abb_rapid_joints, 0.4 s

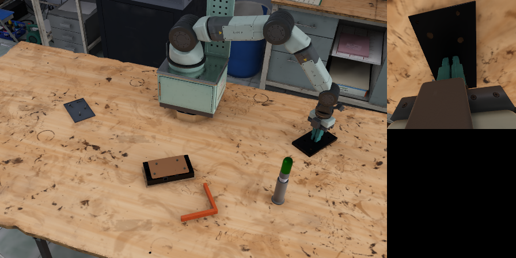R joints -87 69 -2 72 2 40 120, 37 558 27, 0 0 -100, -57 -82 0, 7. Camera 1398 423 1161, -72 -21 -66, -30 95 3
MoveAbsJ [-87.5,69.0,-1.8,71.6,2.3,39.6,119.7], vmax, fine, tool0;
g_MoveTo 7.4;

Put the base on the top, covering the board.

MoveAbsJ [-87.2,66.1,-1.9,74.8,2.3,39.4,119.3], vmax, fine, tool0;
g_MoveTo 0.2;
